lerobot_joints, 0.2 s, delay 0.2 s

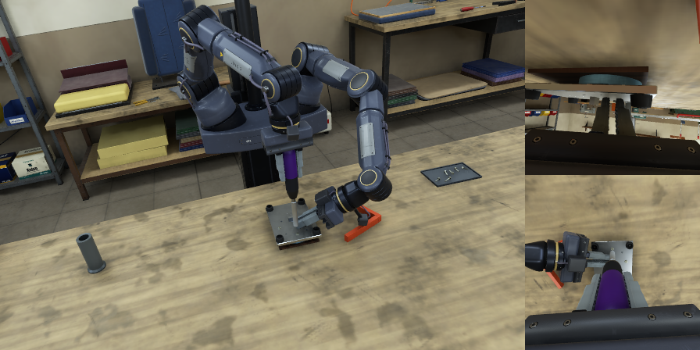R joints -19 57 -1 58 -20 72 26, 604 -47 210, 1 0 -100, 0 -100 0, 32. L joints 10 91 28 38 7 75 66, 584 -31 43, -30 -81 -50, 94 -35 0, 8. Torso joints 535. Base. Camera 1398 -246 688, -85 14 -50, 23 97 -12
{"right_j1.pos": -19.0, "right_j2.pos": 57.4, "right_j3.pos": -0.7, "right_j4.pos": 57.8, "right_j5.pos": -20.1, "right_j6.pos": 71.5, "right_j7.pos": 25.8, "right_grip.pos": 29, "left_j1.pos": 9.9, "left_j2.pos": 90.7, "left_j3.pos": 28.3, "left_j4.pos": 38.2, "left_j5.pos": 6.6, "left_j6.pos": 74.7, "left_j7.pos": 66.1, "left_grip.pos": 7, "t1.pos": 535.5, "forward.pos": 0.0, "left.pos": 0.0, "turn_left.pos": 0.0}

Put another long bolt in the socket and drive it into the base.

{"right_j1.pos": -22.9, "right_j2.pos": 48.8, "right_j3.pos": -0.3, "right_j4.pos": 60.6, "right_j5.pos": -19.1, "right_j6.pos": 78.7, "right_j7.pos": 27.5, "right_grip.pos": 0, "left_j1.pos": 10.5, "left_j2.pos": 88.4, "left_j3.pos": 28.1, "left_j4.pos": 39.7, "left_j5.pos": 6.7, "left_j6.pos": 75.2, "left_j7.pos": 67.0, "left_grip.pos": 8, "t1.pos": 535.7, "forward.pos": 0.1, "left.pos": 0.0, "turn_left.pos": 0.0}
